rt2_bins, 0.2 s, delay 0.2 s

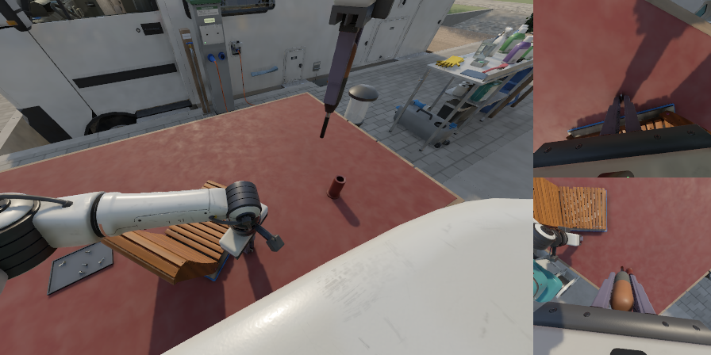R 421 -320 379, 0 0 -100, 57 -82 0, 33. L 331 -61 14, 4 3 -100, -55 83 0, 10. Base. Head -25 50. Camera 140 -33 552, 58 -27 -77, -42 -91 0

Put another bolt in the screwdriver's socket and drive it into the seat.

0 128 128 128 128 128 128 255 128 128 127 128 128 128 255 128 128 128 128 128
